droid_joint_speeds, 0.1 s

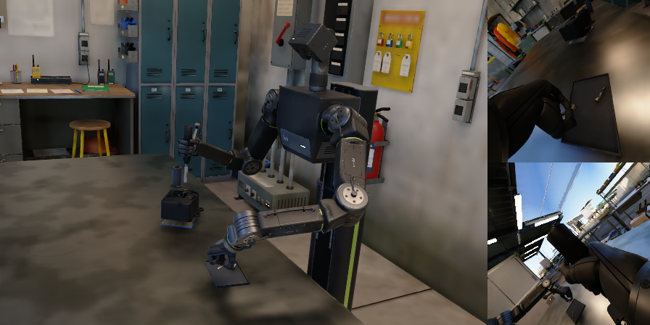R joints 4 25 4 110 113 -61 17, 445 -137 273, -25 96 7, 96 24 17, 0, tips 30 52 87, 16 29 62, 4 28 62, -7 24 58, -18 23 58. L joints 33 48 -36 74 93 -70 -60, 510 291 35, -12 -9 -99, -43 90 -3, 0, tips 15 -35 89, 16 -46 90, 6 -38 53, -8 -36 47, -18 -35 43. Torso joints 715. Base. Camera 1021 1375 699, -43 -86 -28, -90 43 6

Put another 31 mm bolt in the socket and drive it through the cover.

[0.00, 0.00, 0.00, 0.00, 0.00, 0.00, -0.01, 1.00, 0.000, 0.000, 0.000, 0.000, 0.000, 0.000, 0.000, 0.000, 0.000, 0.000, 0.000, 0.000, 0.000, 0.000, 0.000, 0.10, -0.09, -0.09, -0.20, 0.45, -0.06, 0.32, 1.00, 0.000, 0.000, 0.000, 0.000, 0.000, 0.000, 0.000, 0.000, 0.000, 0.000, 0.000, 0.000, 0.000, 0.000, 0.000, 0.002, 0.000, 0.000, 0.00]
